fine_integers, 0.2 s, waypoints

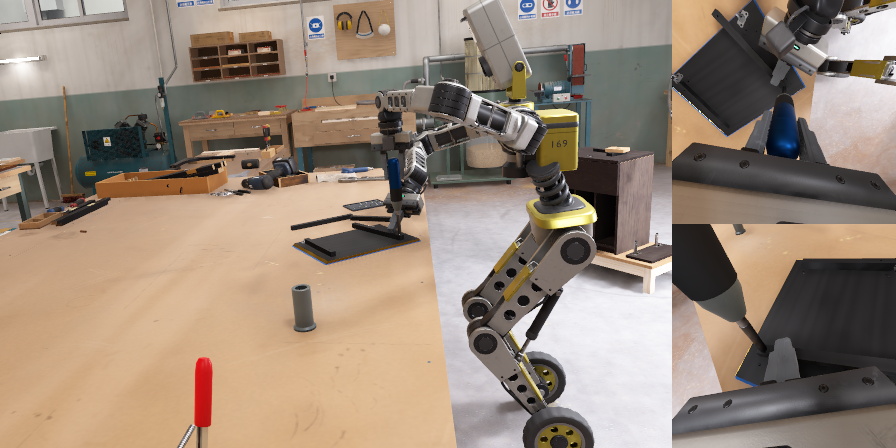R 417 140 37, 36 73 -57, 90 -44 0, 0. L 400 169 203, -2 1 -100, -98 19 2, 34. Base. Camera 317 1846 521, 15 -95 -26, -99 -13 -8
41730,14030,3709,-20559,-12834,-10735,0,39997,16906,20302,19895,-24183,-333,3399,0,0,0

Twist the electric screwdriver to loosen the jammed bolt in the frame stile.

41722,13664,1567,-21042,-12922,-10258,0,40292,16868,20350,25161,-19037,-126,140,3,1,-1
